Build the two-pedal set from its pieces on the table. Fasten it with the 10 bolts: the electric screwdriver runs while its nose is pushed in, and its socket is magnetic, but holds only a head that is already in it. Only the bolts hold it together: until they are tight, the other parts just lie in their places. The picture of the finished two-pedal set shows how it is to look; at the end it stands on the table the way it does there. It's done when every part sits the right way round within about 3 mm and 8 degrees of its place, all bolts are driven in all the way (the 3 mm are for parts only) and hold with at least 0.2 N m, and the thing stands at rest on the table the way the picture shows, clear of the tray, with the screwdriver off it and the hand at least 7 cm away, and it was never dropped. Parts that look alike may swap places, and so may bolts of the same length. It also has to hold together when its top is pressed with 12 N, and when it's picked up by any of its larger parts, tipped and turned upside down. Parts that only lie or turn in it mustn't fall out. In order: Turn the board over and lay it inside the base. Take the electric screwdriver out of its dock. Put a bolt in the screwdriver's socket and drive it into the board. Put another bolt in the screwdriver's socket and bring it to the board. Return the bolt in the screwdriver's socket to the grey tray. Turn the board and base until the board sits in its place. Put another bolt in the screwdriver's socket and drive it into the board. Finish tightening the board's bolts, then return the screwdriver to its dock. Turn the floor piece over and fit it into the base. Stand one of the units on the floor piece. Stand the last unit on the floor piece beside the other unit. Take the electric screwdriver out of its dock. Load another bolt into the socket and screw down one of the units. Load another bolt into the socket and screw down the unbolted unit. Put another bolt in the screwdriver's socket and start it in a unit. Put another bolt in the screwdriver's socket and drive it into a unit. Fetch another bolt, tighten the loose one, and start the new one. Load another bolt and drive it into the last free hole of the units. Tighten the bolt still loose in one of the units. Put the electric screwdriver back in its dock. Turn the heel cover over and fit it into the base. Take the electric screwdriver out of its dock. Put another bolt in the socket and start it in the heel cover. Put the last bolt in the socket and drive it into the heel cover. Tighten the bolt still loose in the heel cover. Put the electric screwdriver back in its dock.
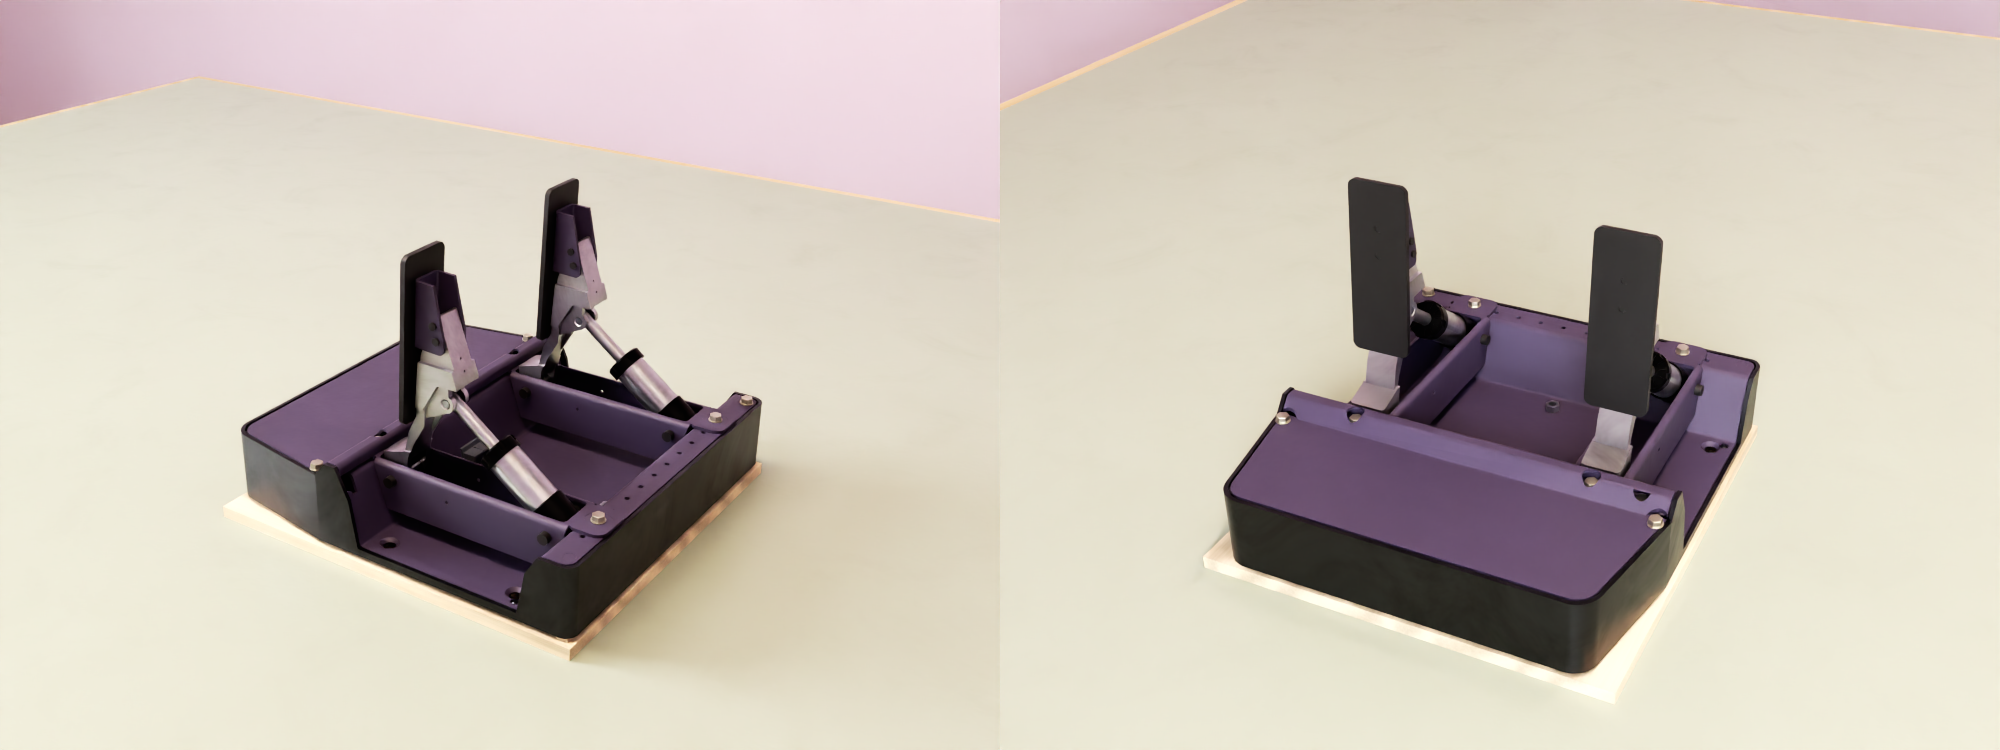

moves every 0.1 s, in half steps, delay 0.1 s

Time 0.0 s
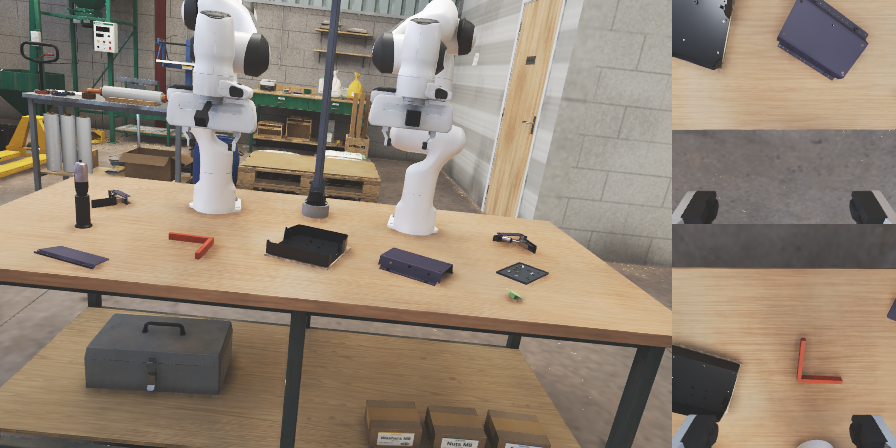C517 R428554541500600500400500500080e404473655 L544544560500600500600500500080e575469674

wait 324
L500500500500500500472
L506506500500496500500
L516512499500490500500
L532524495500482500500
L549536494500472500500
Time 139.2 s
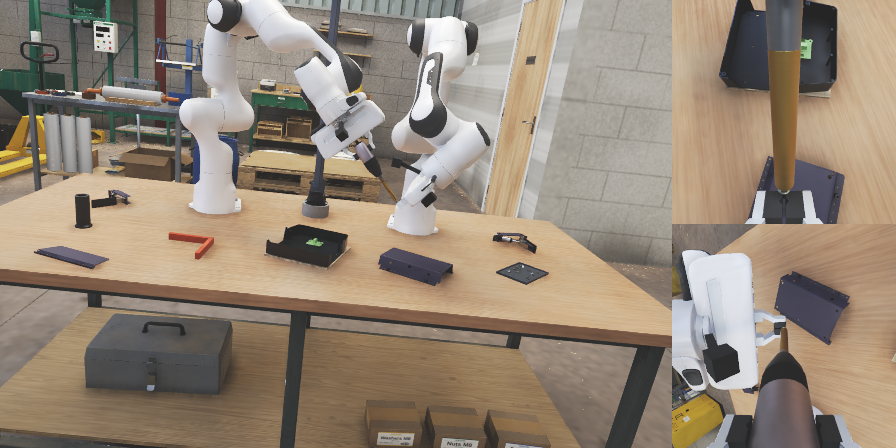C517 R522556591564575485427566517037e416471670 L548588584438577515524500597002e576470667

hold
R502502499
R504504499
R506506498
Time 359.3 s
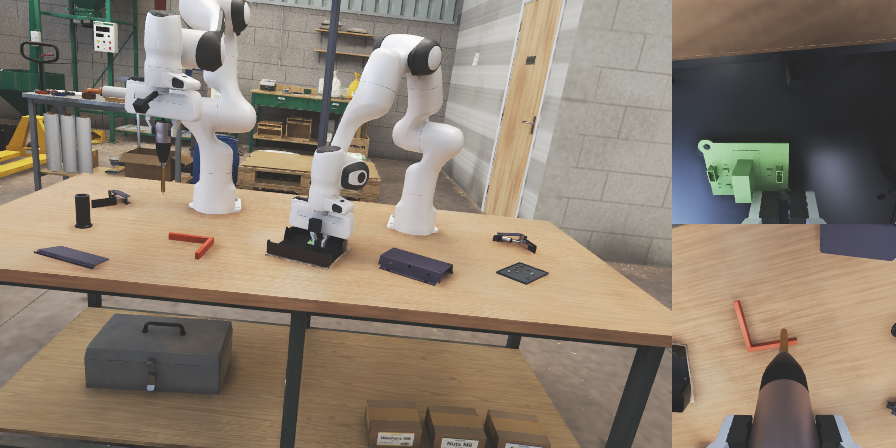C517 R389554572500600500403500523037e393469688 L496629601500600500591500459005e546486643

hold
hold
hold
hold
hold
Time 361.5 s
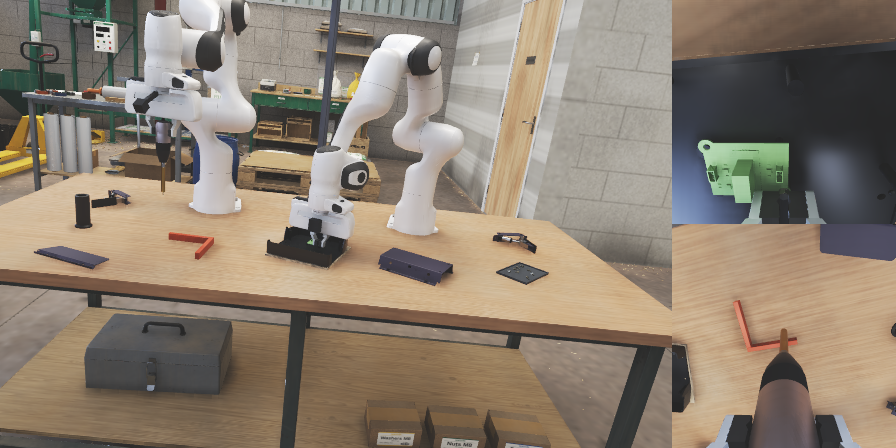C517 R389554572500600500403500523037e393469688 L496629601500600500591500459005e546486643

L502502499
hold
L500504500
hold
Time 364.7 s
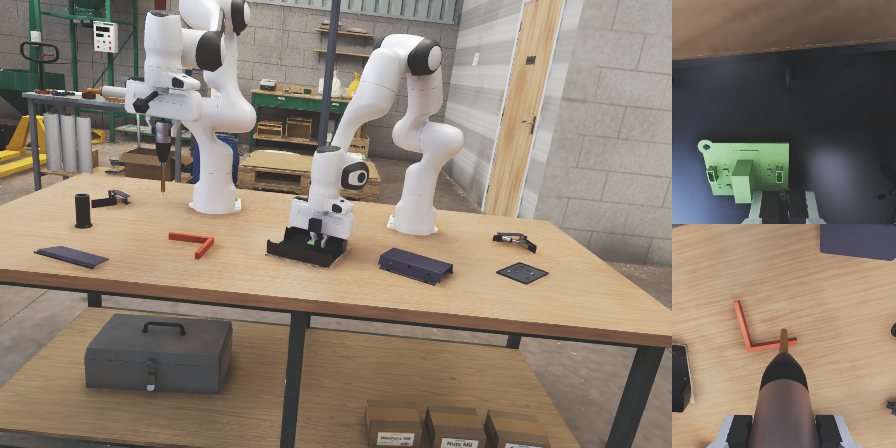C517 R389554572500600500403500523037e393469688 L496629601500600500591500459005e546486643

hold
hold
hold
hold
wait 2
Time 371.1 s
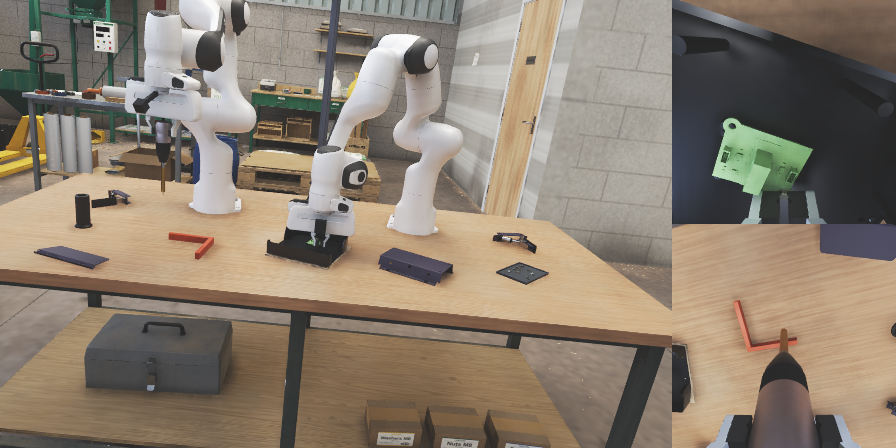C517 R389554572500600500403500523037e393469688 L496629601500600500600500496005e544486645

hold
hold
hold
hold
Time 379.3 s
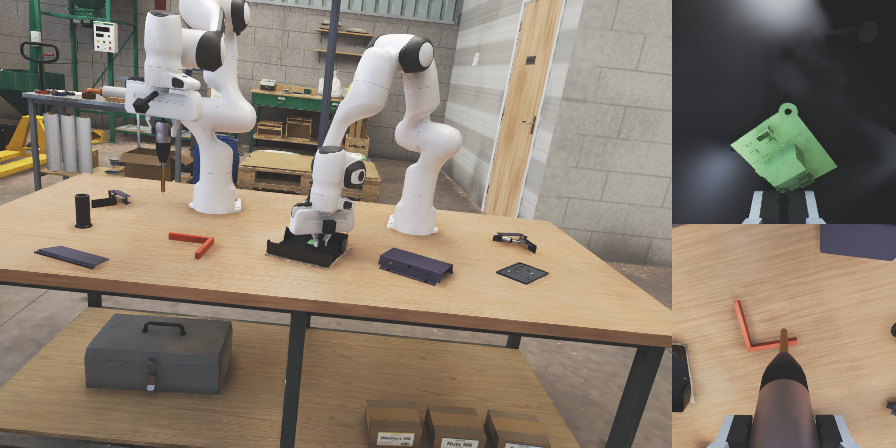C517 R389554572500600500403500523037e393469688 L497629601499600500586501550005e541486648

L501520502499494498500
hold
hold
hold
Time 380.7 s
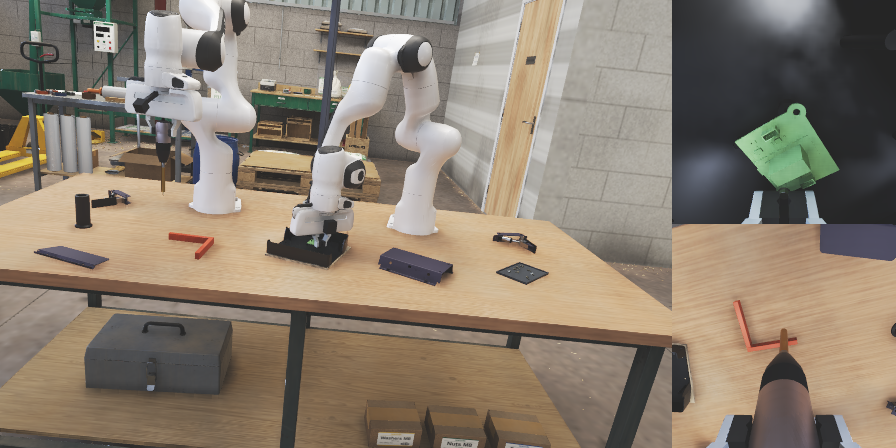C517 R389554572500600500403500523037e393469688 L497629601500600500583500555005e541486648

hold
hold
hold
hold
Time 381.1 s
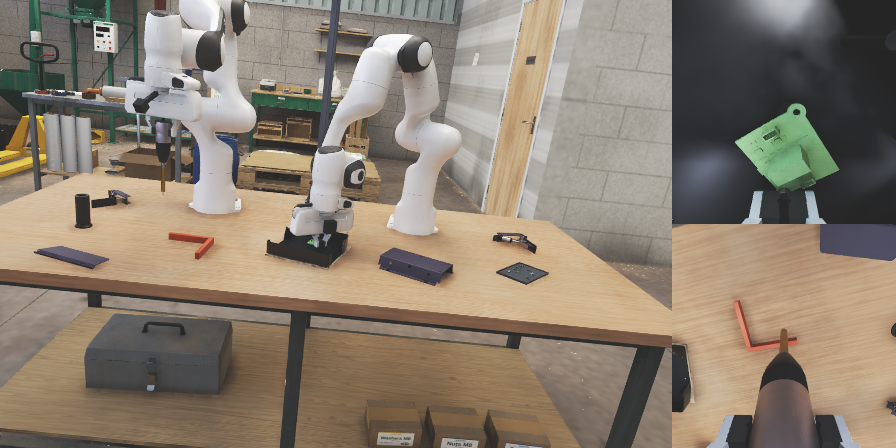C517 R389554572500600500403500523037e393469688 L497629601500600500583500555005e541486649

hold
hold
hold
hold
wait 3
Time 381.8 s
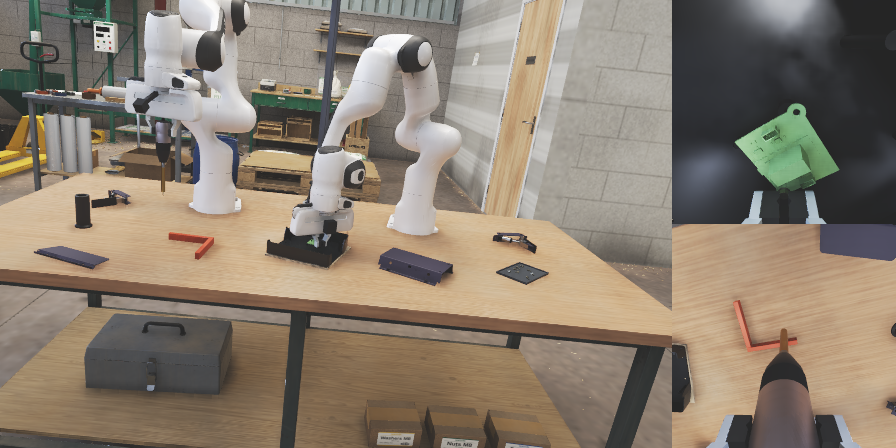C517 R389554572500600500403500523037e393469688 L497629601500600500583500555005e541486649

hold
hold
hold
hold
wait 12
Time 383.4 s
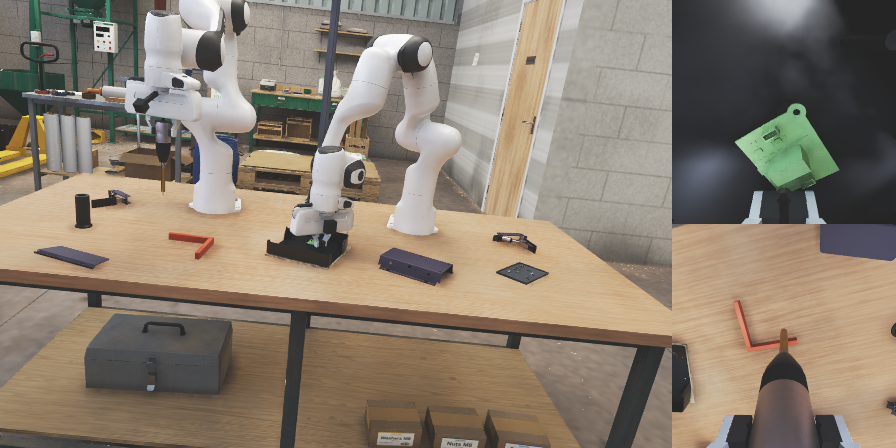C517 R389554572500600500403500523037e393469688 L497629601500600500583500555005e541486649

hold
hold
hold
hold
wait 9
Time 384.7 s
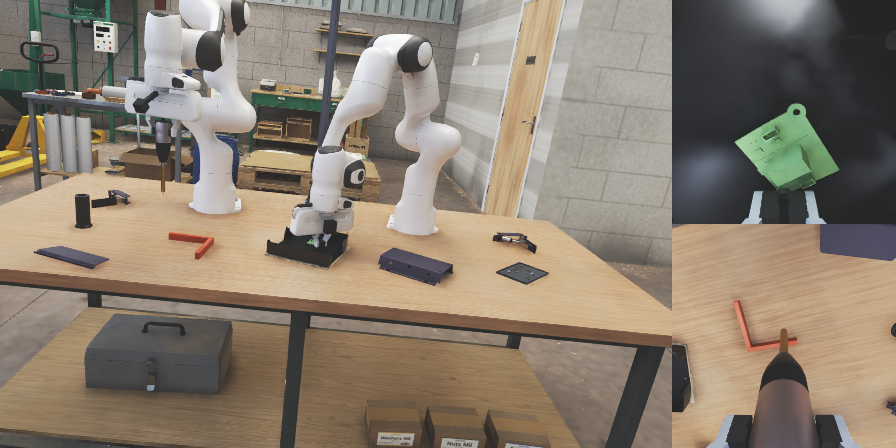C517 R389554572500600500403500523037e393469688 L497629601500600500583500555005e541486649

hold
L501520502500498500506
hold
L501518502
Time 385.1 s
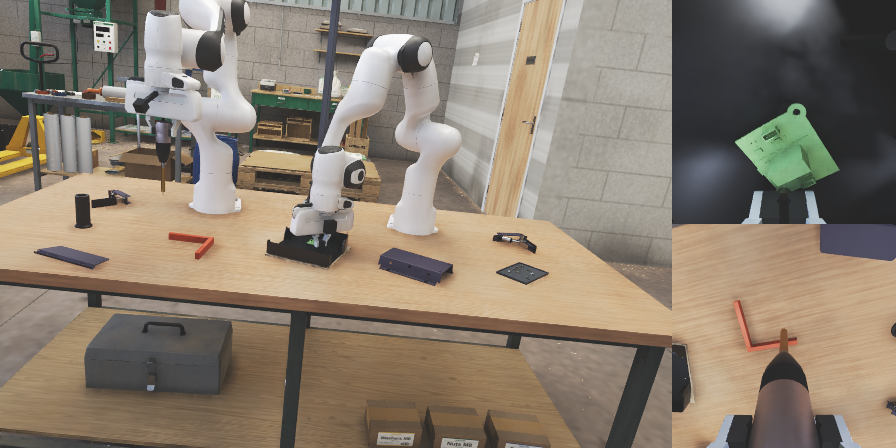C517 R389554572500600500403500523037e393469688 L497629601500600500583500555005e541486648

L501516502
L501514502
L501510502
L501506502
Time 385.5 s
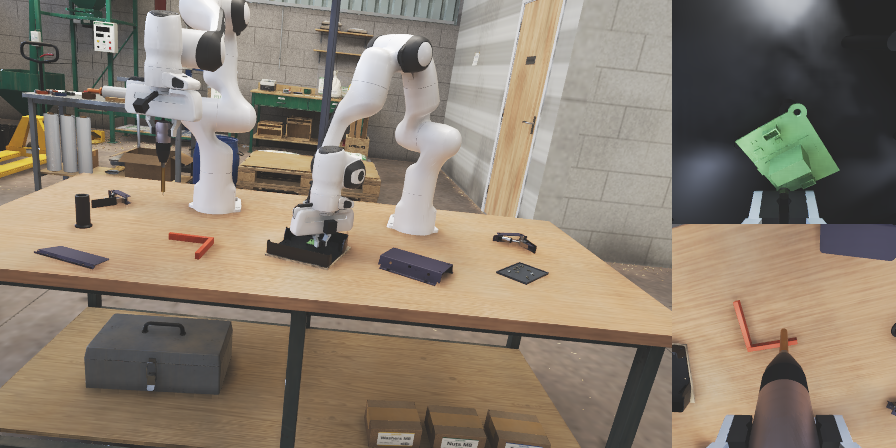C517 R389554572500600500403500523037e393469688 L497629601500600500583500556005e541486648

L501504502
L501502502
L501500502
L501500502500502500515
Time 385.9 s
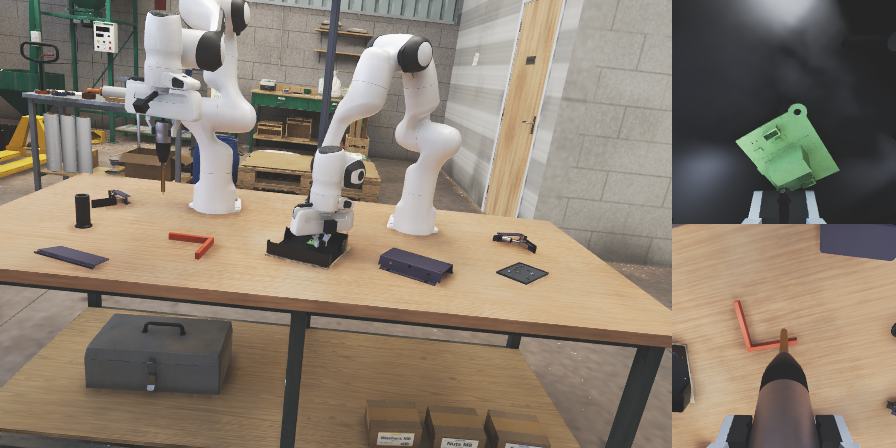C517 R389554572500600500403500523037e393469688 L497629601500600500583500556005e541486649

L501498502500502500504
hold
L500500500
hold
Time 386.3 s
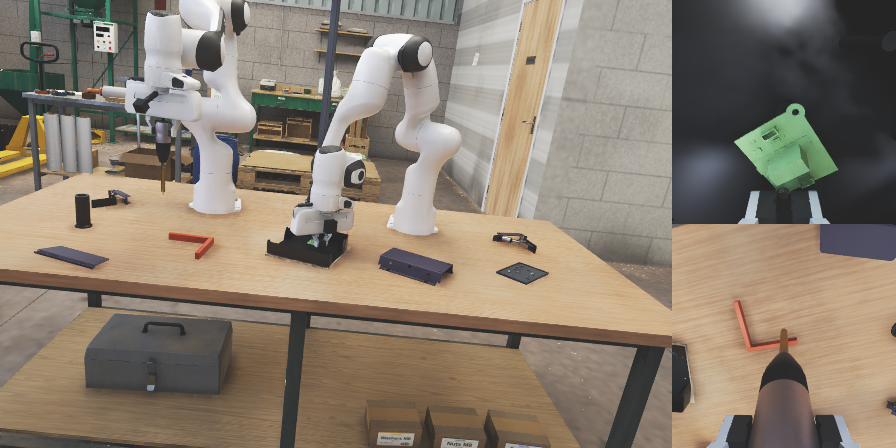C517 R389554572500600500403500523037e393469688 L497629601500600500583500555009e541486649

hold
L500498500
hold
L500496500
L500490500
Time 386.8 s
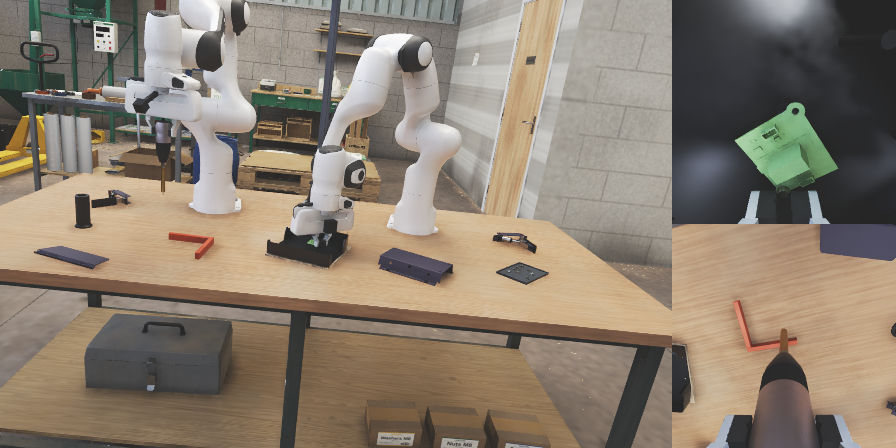C517 R389554572500600500403500523037e393469688 L497629601500600500583500555009e541486649

L498484501
L498480501
L500478500
L499480498
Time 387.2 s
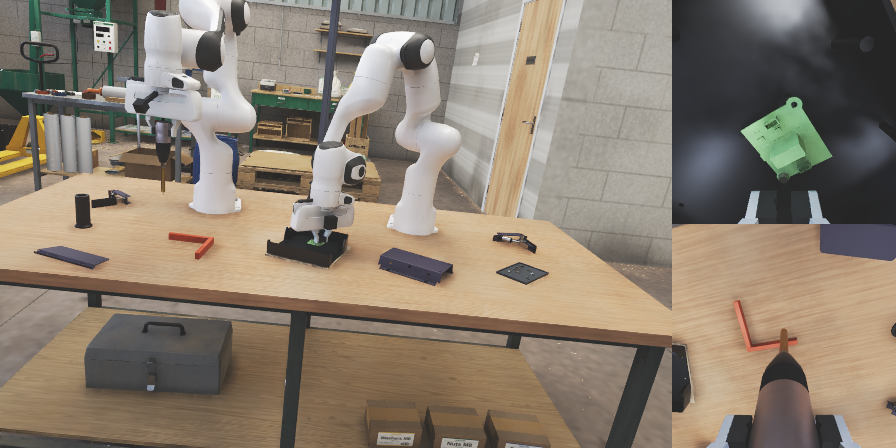C517 R389554572500600500403500523037e393469688 L497626601500600500583500555009e542484650

L500486500
hold
hold
hold
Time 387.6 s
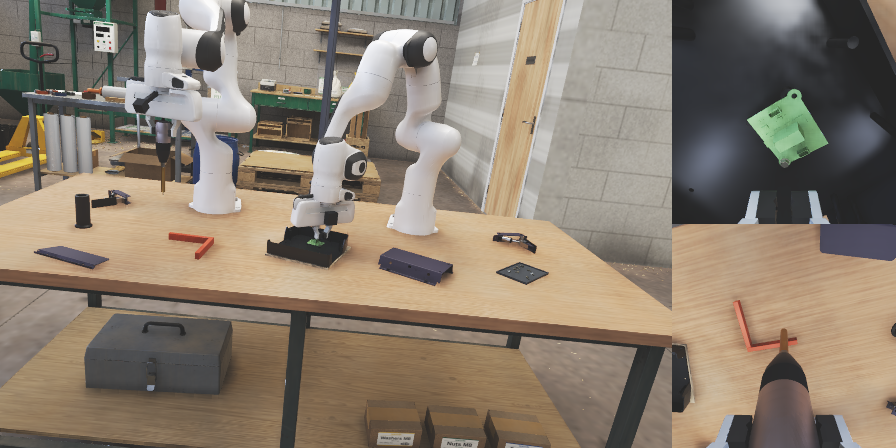C517 R389554572500600500403500523037e393469688 L497623601500600500583500555009e544482652

hold
hold
hold
hold
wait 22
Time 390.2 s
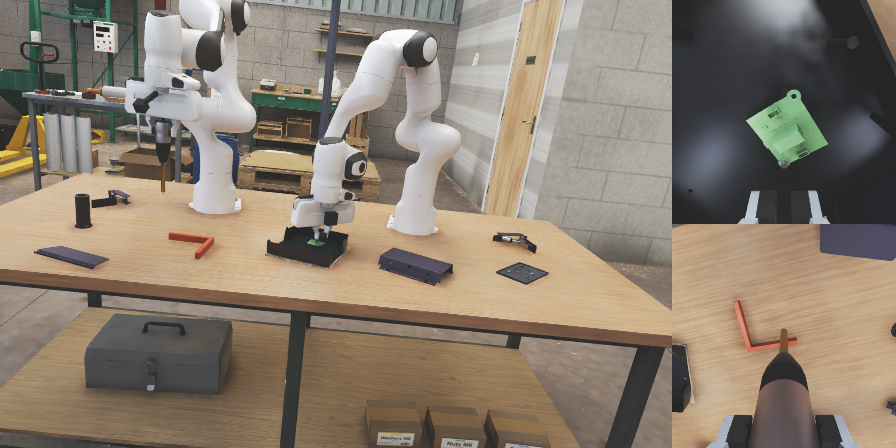C517 R389554572500600500403500523037e393469688 L497623601500600500583500555009e544482652

hold
hold
hold
hold
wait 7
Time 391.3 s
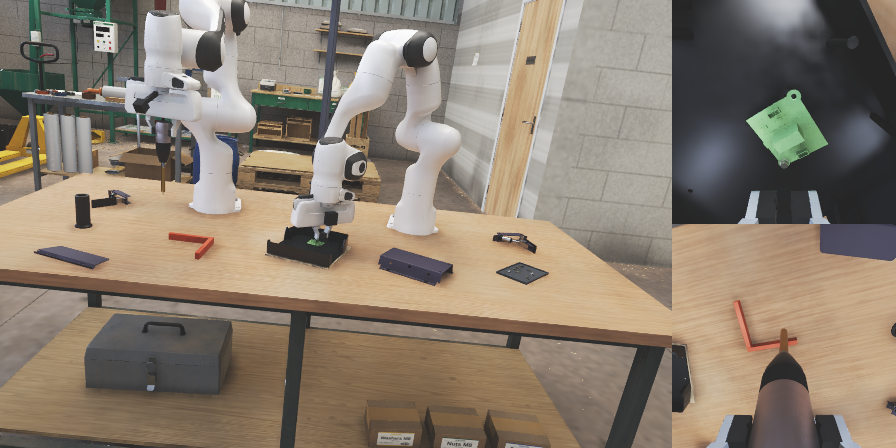C517 R389554572500600500403500523037e393469688 L497623601500600500583500555009e544482652

hold
hold
hold
hold
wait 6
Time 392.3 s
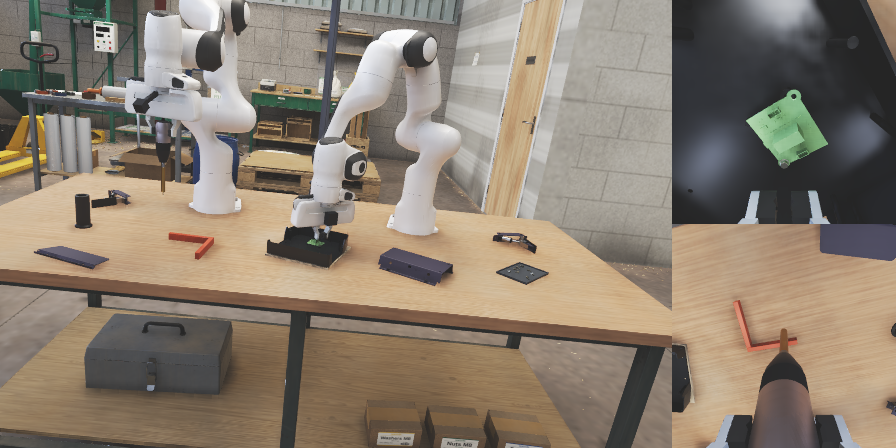C517 R389554572500600500403500523037e393469688 L497623601500600500583500555009e544482652

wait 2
L500498500500500500504
R509498501499500498500 L504494499500498500500
R522498503501500496500 L509486497501496502500
R542494506500500494500 L521472493503492508500
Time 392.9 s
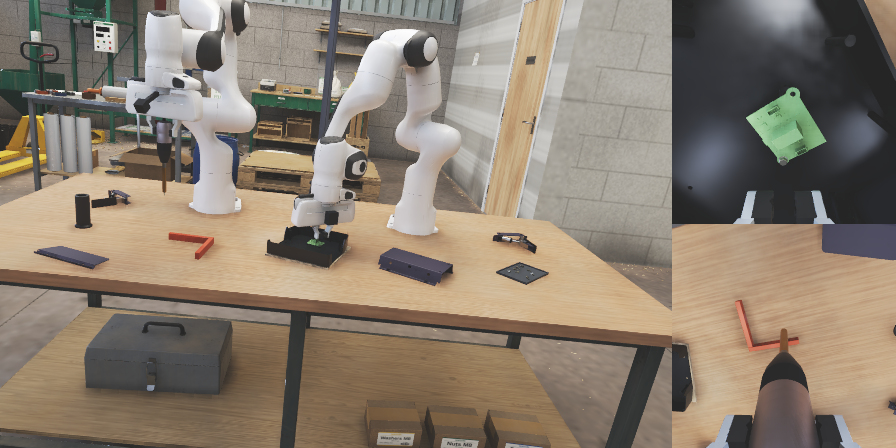C517 R391554573501600499403501523037e393469688 L498622601500600500583500556013e545482652

R563492510497500491500 L532458489505486513500
R584488511495500487500 L545450482507478519500
R598488513497500484500 L559450480510474522500
R602490513497500484500 L566450477513472525500
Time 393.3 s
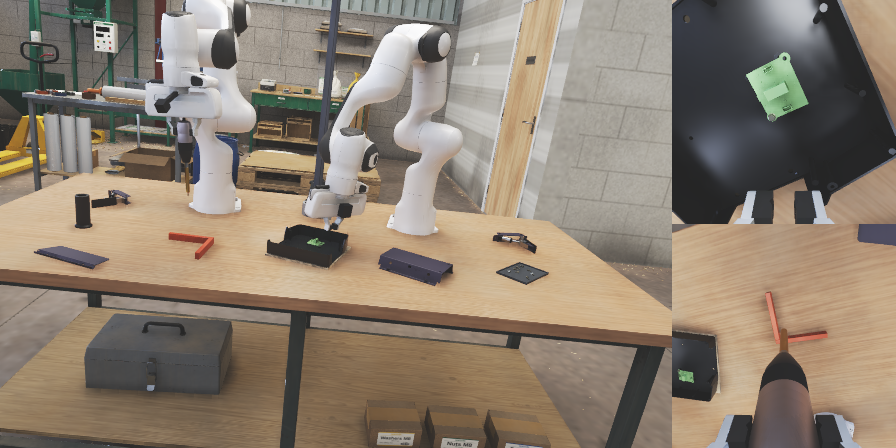C517 R406553575509600498403509523037e393469691 L506613598488599502575507566013e554477655

R600490514497498484500 L568452476515472524500
R598492515497500484500e490502508 L569454474515472524500
R598494515496500482500 L574456474517472524500
R598494515494500483500 L576456474519472525500
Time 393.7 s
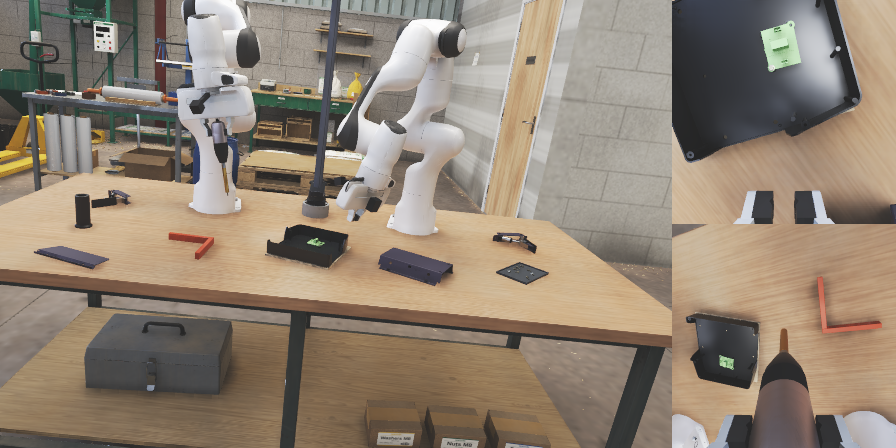C517 R427552578520598495405520523037e392470693 L520603593469595507558513581013e565472662

R598492515494500483500 L574458474519472525500
R599492516497500484500 L574458474521474524500
R599492516497500484500 L576458476523474524500
R601494516496498482500 L572462477522476520500
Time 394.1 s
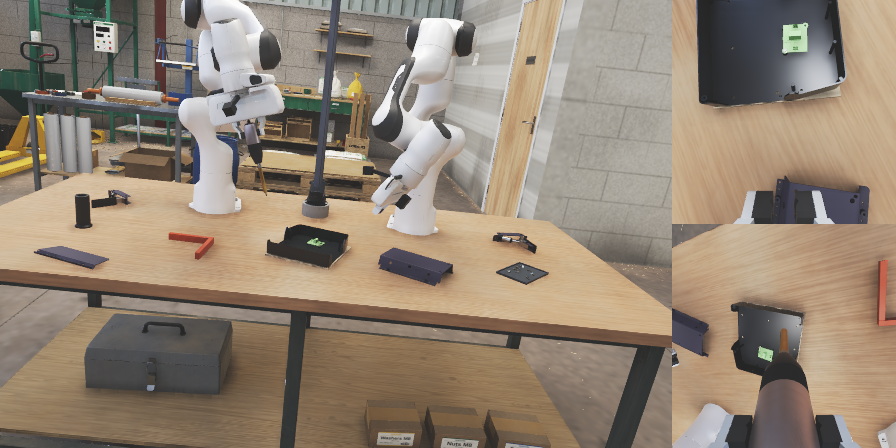C517 R448551581531595492408532522037e392470693 L536594588450586512538509592013e574470667

R598494515496500482500 L563468480519482519500
R598496515496500482500 L546476486515488514500
R598494515494500483500 L531484491510490509500
R601496516495500485500 L513492495506496504500
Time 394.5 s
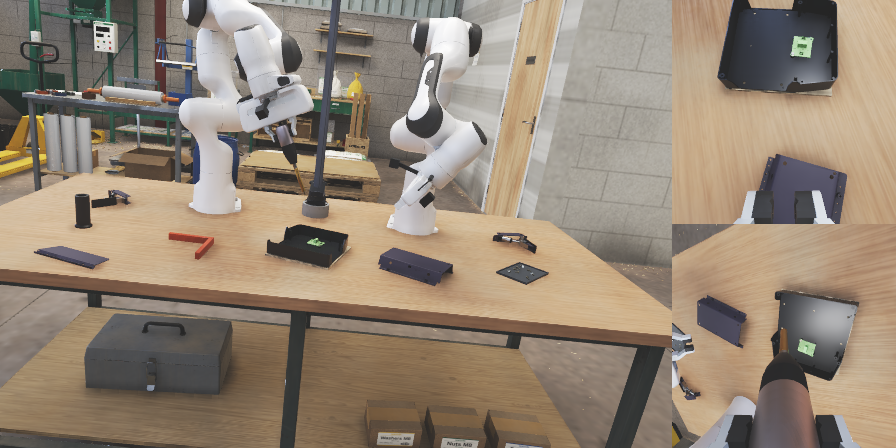C517 R469550585543590489413544521037e394469690 L548588585439578515525501597013e579470667

R603496515497500484500
R603496515496500482500
R601496516496500482500
R602498513494500483500
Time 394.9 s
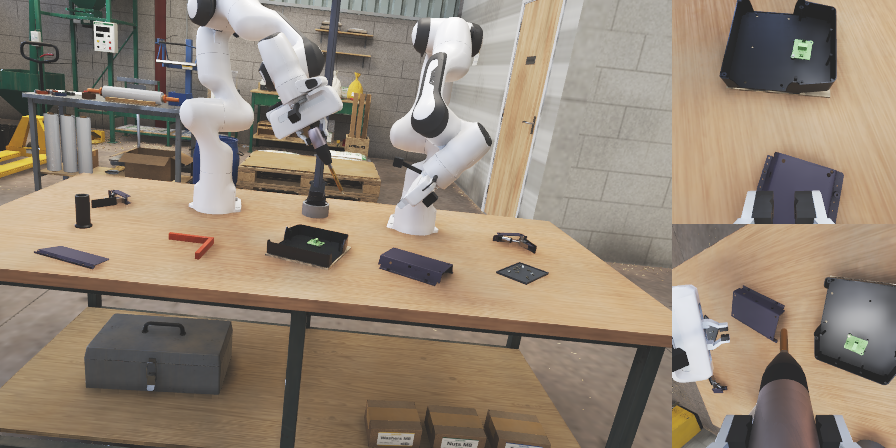C517 R491549588553584487419554520037e398469684 L549587584438577516524500597013e579470667

R601498511495500485500
R592502510495500487500
R579504508495498487500
R559504505497500491500
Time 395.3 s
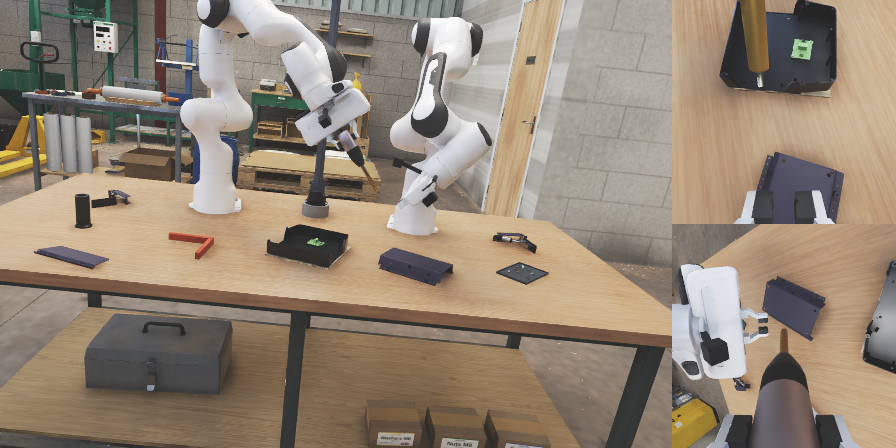C517 R511550591561578485424563518037e407469677 L549587584438577516524500597013e579470667

R537502502498500494500
R519498500
hold
hold
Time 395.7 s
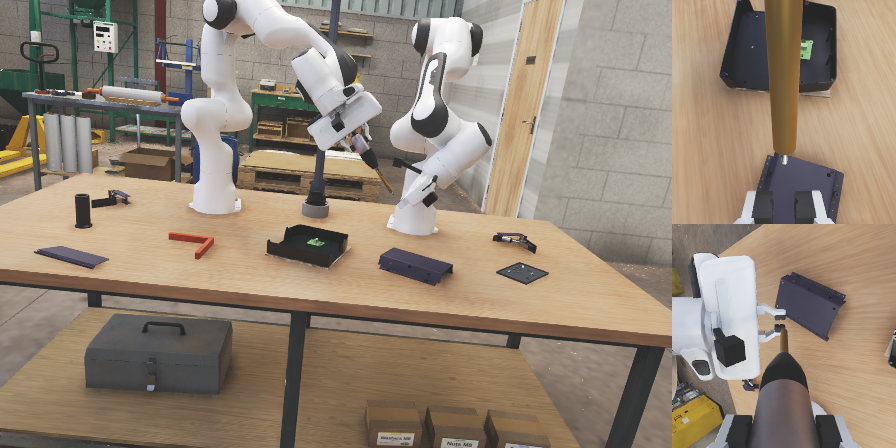C517 R519550592564575484427566517037e412470674 L549588584438577516524500597013e579470667

R499498498
hold
hold
hold
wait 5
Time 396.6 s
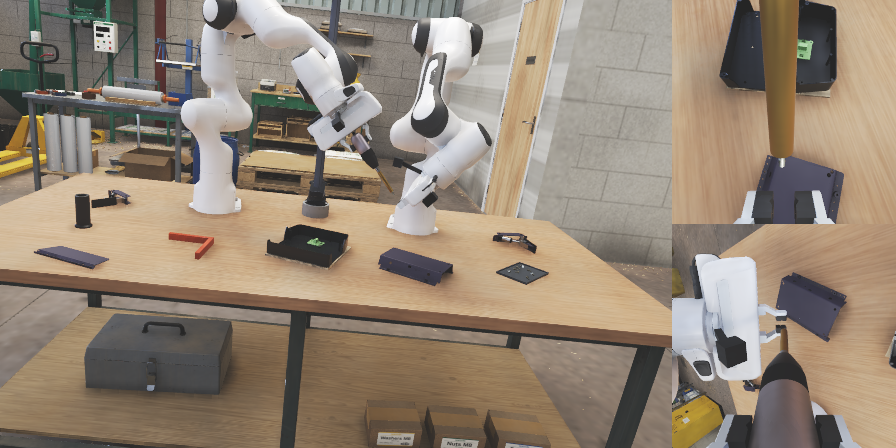C517 R519550592564575484427566517037e412470673 L549588584438577516524500597013e579470667

hold
hold
hold
hold
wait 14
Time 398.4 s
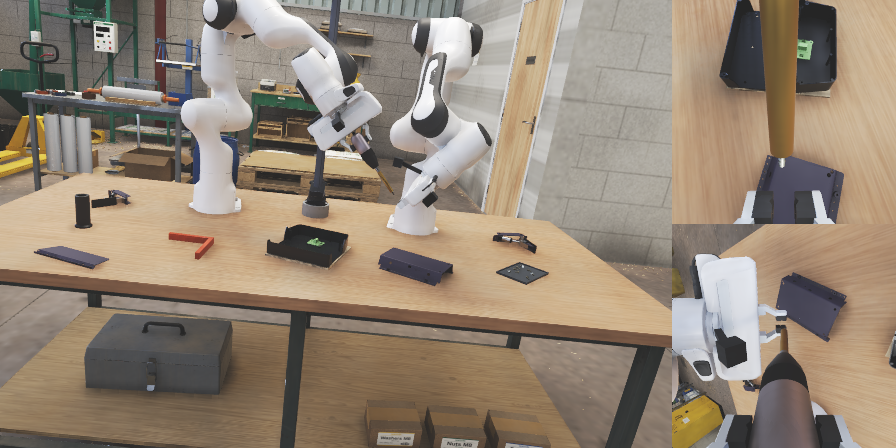C517 R519550592564575484427566517037e412470673 L549588584438577516524500597013e579470667

hold
hold
hold
hold
hold
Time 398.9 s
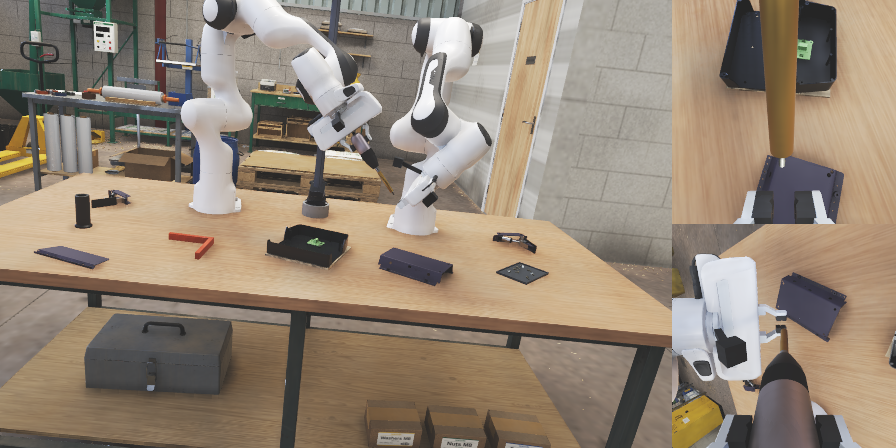C517 R519550592564575484427566517037e412470673 L549588584438577516524500597013e579470667

hold
hold
hold
hold
hold
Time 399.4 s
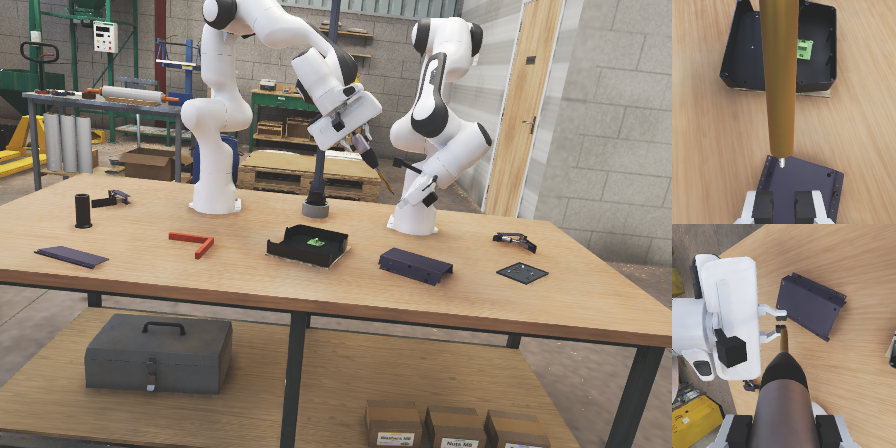C517 R519550592564575484427566517037e412470673 L549588584438577516524500597013e579470667

hold
hold
hold
hold
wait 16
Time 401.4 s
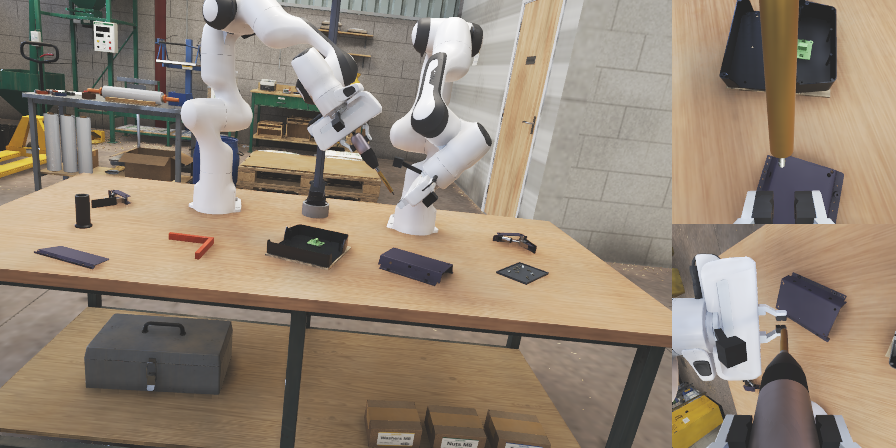C517 R519550592564575484427566517037e412470673 L549588584438577516524500597013e579470667

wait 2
R500500500
R502500499
R504504499
R508508499
R508512499
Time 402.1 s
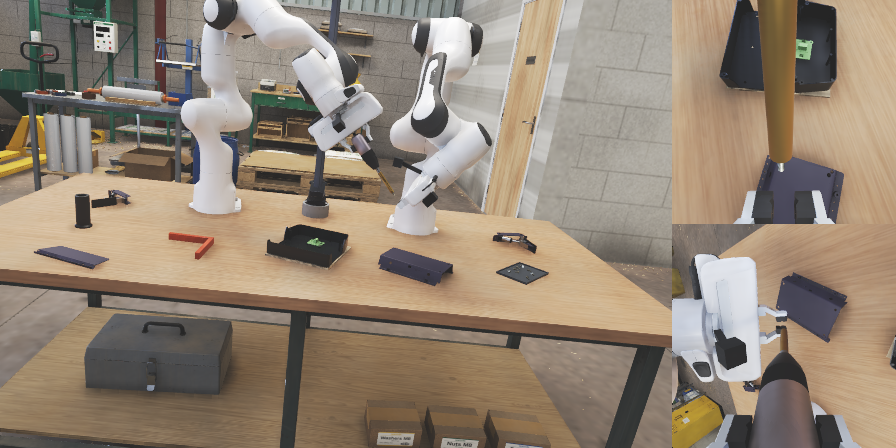C517 R519551591564575484427566517037e412470673 L549588584438577516524500597013e579470667

R508512499
R508512497
R508510499
R506508500
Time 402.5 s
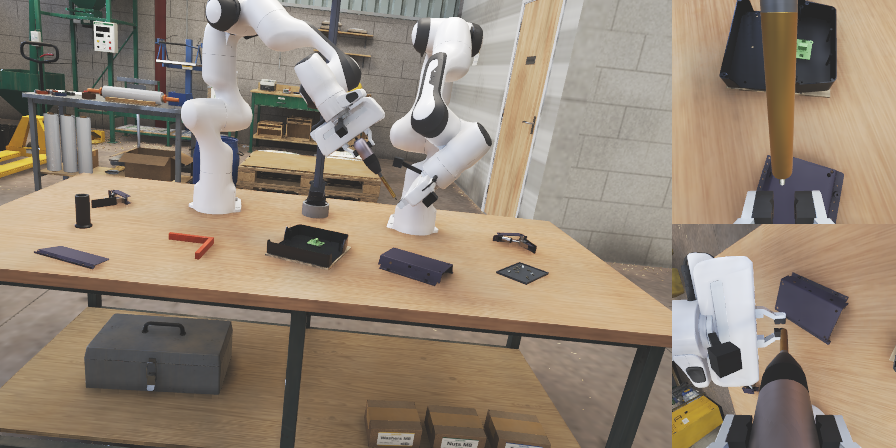C517 R521554591564575484427566517037e415471671 L549588584438577516524500597013e579470667

R506504500
R506504498
R504502499
R502502499
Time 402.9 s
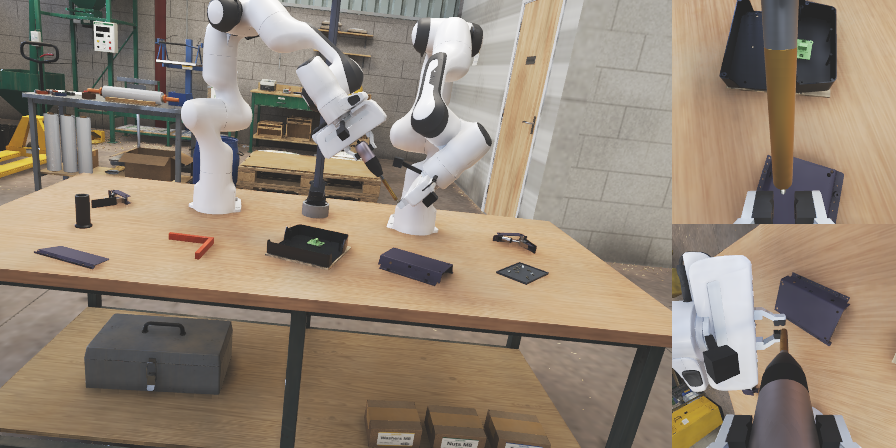C517 R522556591564575484427566517037e416471670 L549588584438577516524500597013e579470667

R502502499
R503502501
hold
hold
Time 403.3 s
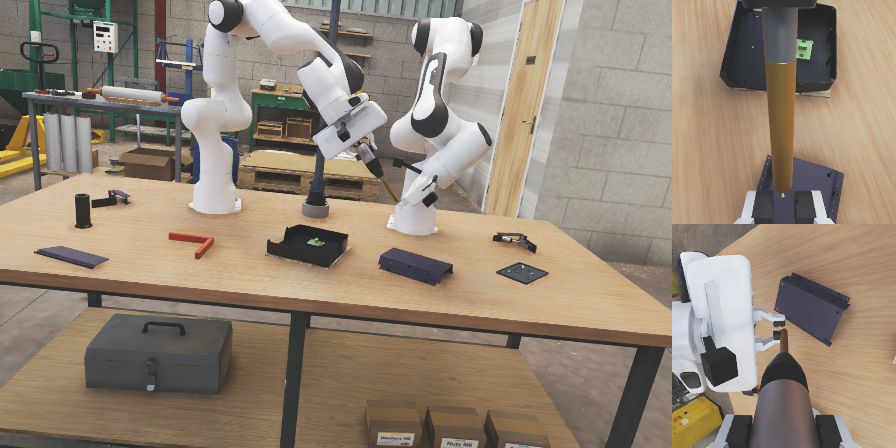C517 R523556591564575484427566517037e417472669 L549588584438577516524500597013e579470667

R500500500
hold
hold
hold
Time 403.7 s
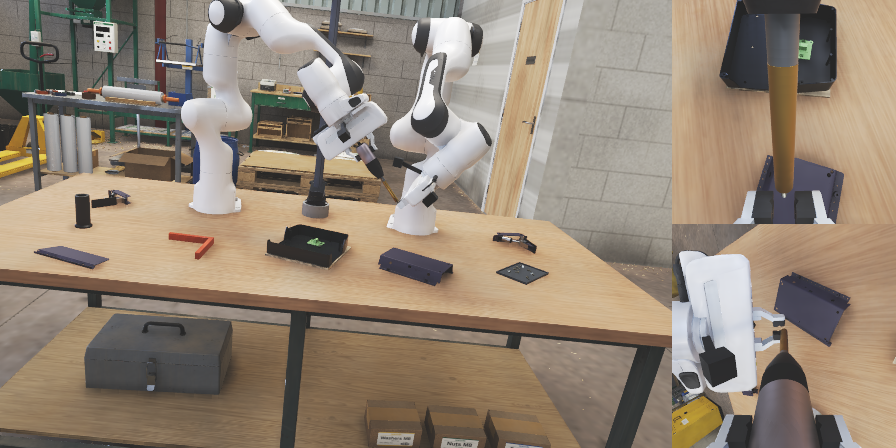C517 R523557591564575484427566517037e417472669 L549588584438577516524500597013e579470667

hold
hold
hold
hold
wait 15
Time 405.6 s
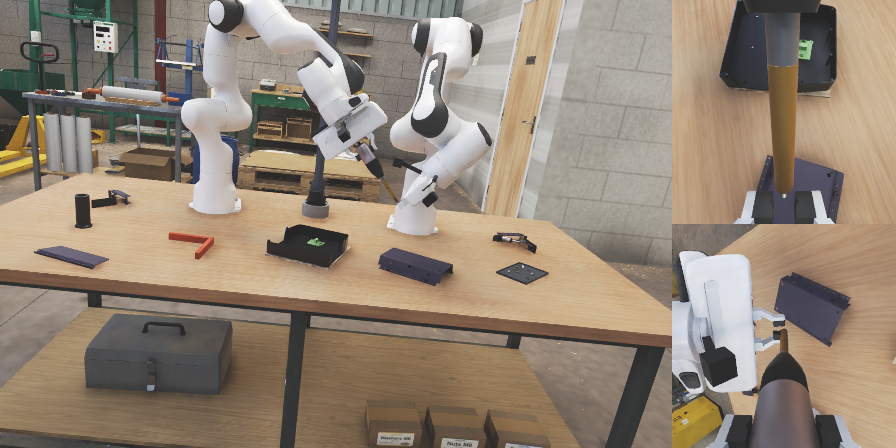C517 R523556591564575484427566517037e417472669 L549588584438577516524500597013e579470667

hold
hold
hold
hold
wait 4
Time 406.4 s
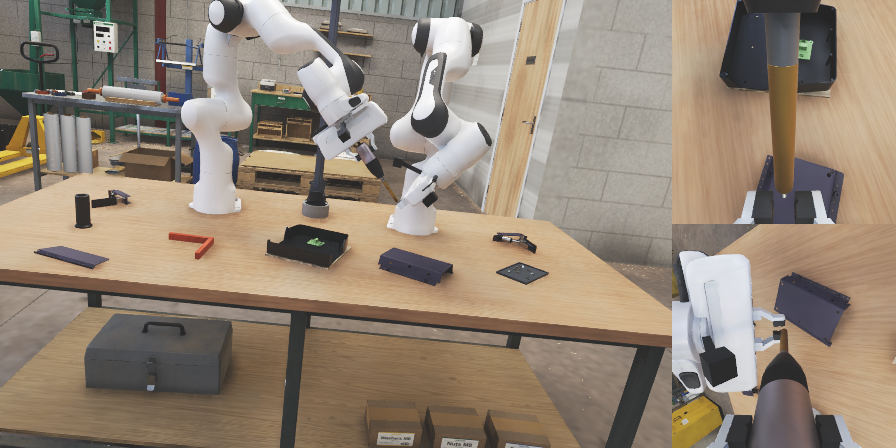C517 R523556591564575484427566517037e417472669 L549588584438577516524500597013e579470667

hold
hold
hold
hold
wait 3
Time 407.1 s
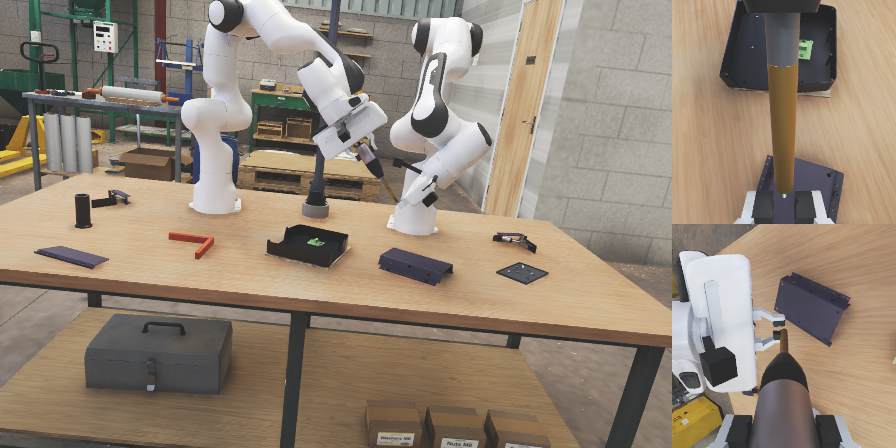C517 R523556591564575484427566517037e417472669 L549588584438577516524500597013e579470667

hold
hold
hold
hold
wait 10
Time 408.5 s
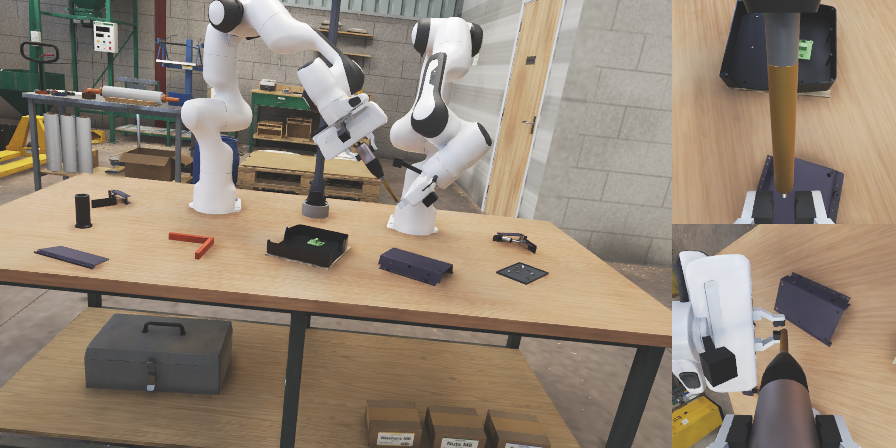C517 R523556591564575484427566517037e417472669 L549588584438577516524500597013e579470667

hold
hold
hold
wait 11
L498502501
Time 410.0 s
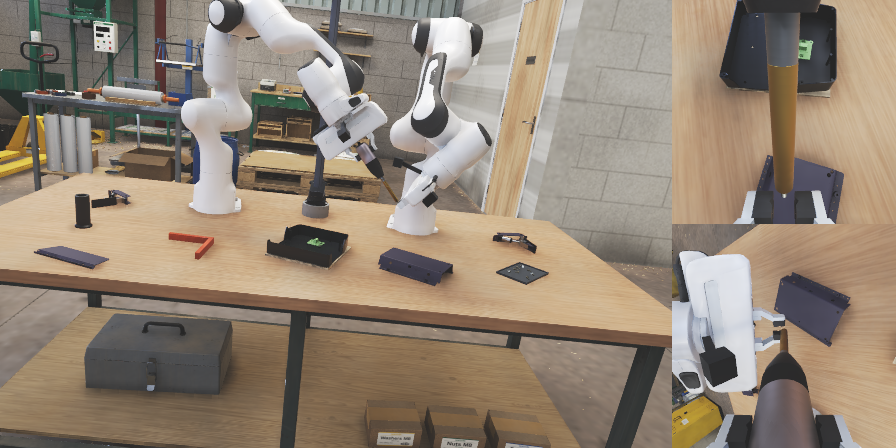C517 R523556591564575484427566517037e417472669 L549588584438577516524500597013e579470667

hold
L499502498
L499500498
hold
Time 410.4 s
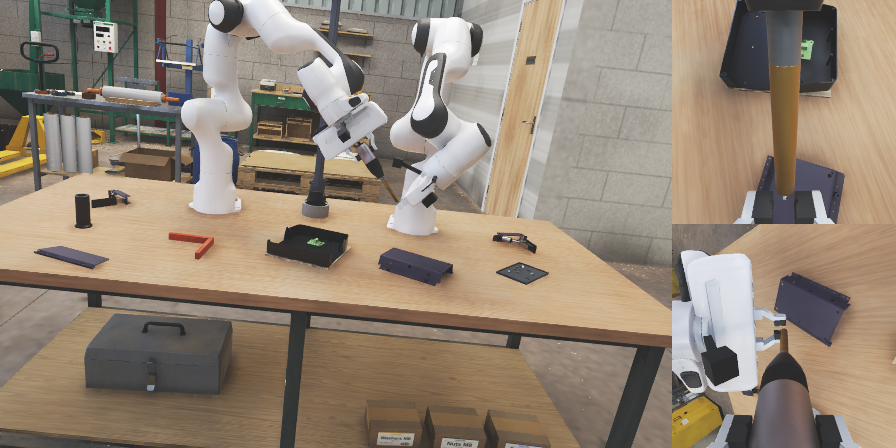C517 R523556591564575484427566517037e417472669 L549588584438577516524500597013e579470667

hold
L500500500500500500497
hold
L500500500500500500497
hold
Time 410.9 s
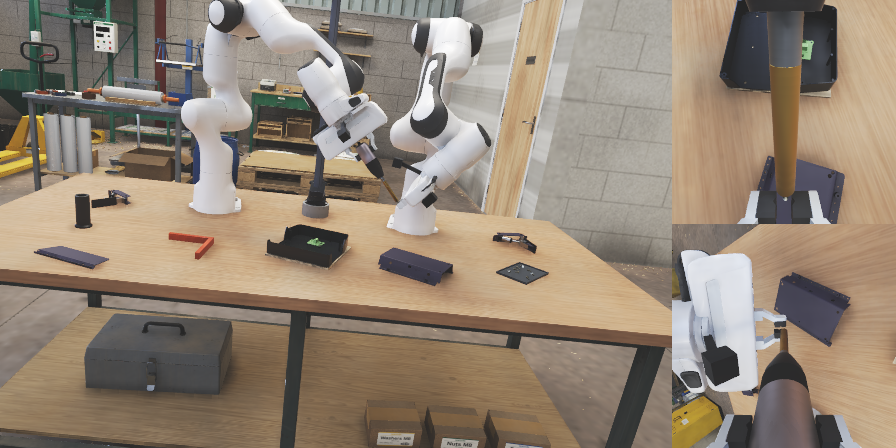C517 R523556591564575484427566517037e417472669 L549588584438577516524500597003e579470666

L500500500500500500497
hold
hold
L500500500500500500506
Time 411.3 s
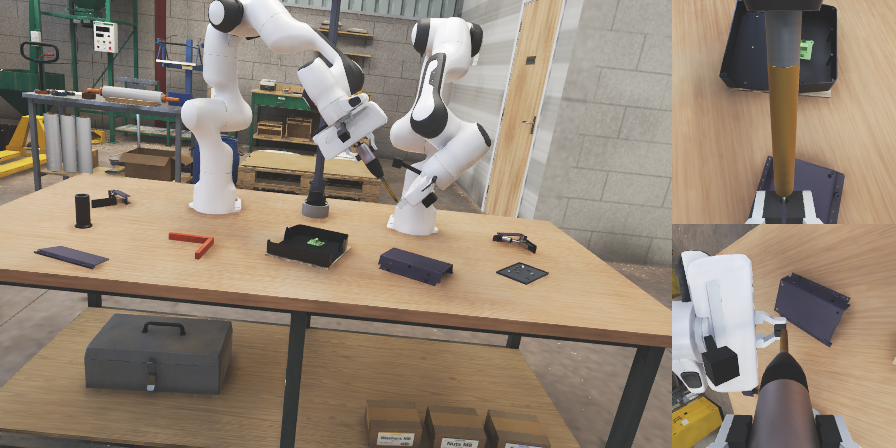C517 R523556591564575484427566517037e417472669 L549588584438577516524500597002e579470666

hold
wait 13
L500498500500500500492
hold
hold
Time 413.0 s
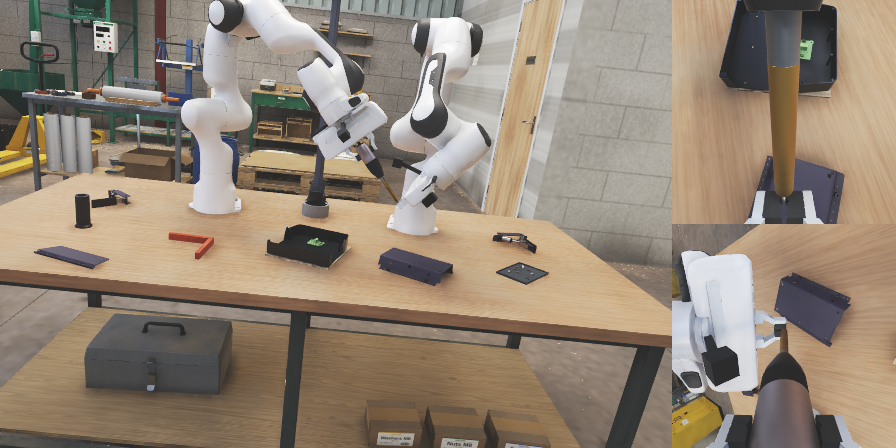C517 R523556591564575484427566517037e417472669 L549588584438577516524500597002e579470666

hold
hold
hold
hold
